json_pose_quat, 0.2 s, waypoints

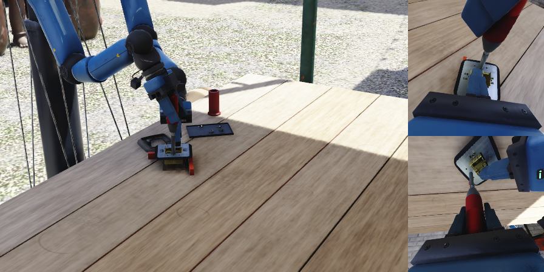R 646 -264 169, 48 7 -88, -15 99 0, 38. L 616 -230 72, 47 -65 -60, -81 -59 0, 0. Base. Camera 1513 -1473 740, -50 77 -39, 84 53 -2
{"right": {"position": [0.646, -0.264, 0.169], "rotation": [0.249, -0.073, 0.966, 0.018], "gripper": 0.038}, "left": {"position": [0.616, -0.230, 0.072], "rotation": [0.202, 0.797, -0.407, 0.399], "gripper": 0.000}, "base": [0.000, 0.000, 0.000]}

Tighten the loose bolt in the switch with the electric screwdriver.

{"right": {"position": [0.646, -0.264, 0.166], "rotation": [0.249, -0.072, 0.966, 0.019], "gripper": 0.028}, "left": {"position": [0.615, -0.230, 0.071], "rotation": [0.203, 0.798, -0.407, 0.396]}}
